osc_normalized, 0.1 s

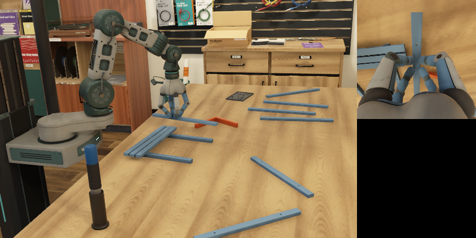R 437 308 831, 0 0 -100, 85 53 0, 22, tips 0 -20 156, 21 0 156, 0 21 155, -20 0 155. Base. Camera 1007 -1332 1400, -30 90 -32, 95 30 -5

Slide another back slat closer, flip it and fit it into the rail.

[0.022, -0.083, 0.000, -0.004, -0.005, -0.207, 0.91, 0.000, 0.000, 0.000, 0.000, 0.000, 0.000, 0.000, 0.000, 0.000, 0.000, 0.000, 0.000, 0.000, 0.000, 0.000]
